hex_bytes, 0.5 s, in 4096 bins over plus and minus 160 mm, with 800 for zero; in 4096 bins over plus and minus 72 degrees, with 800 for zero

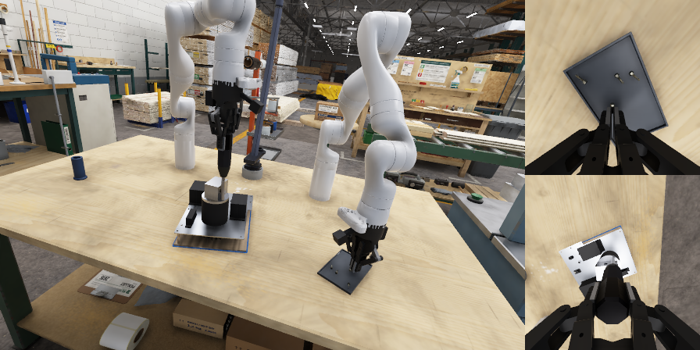R -79 192 669, 0 100 1, -39 1 -92, 34. L 306 468 556, 0 100 0, -35 0 94, 2. Camera 501, 4 39 92, 99 -10 0

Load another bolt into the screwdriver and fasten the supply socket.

8D67CF68C80F868801B7C9249236E07658FA8DEFFF
